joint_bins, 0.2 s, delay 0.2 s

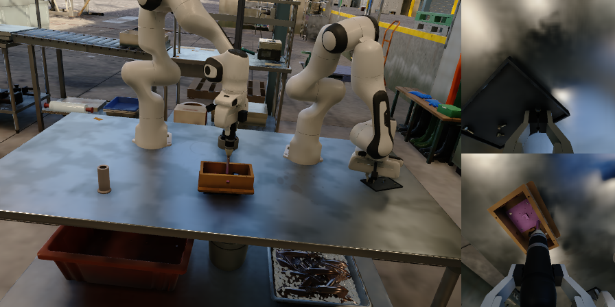R joints 27 -1 23 136 0 44 -16, 381 18 987, 0 0 -100, -91 41 0, 34. L joints -1 25 -34 157 80 12 51, 243 623 776, -3 2 -100, -28 -96 -1, 2. Camera 1668 50 1460, -91 -2 -40, -6 99 9

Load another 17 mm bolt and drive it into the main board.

129 122 128 124 133 135 131 78 148 113 103 137 84 135 153 0
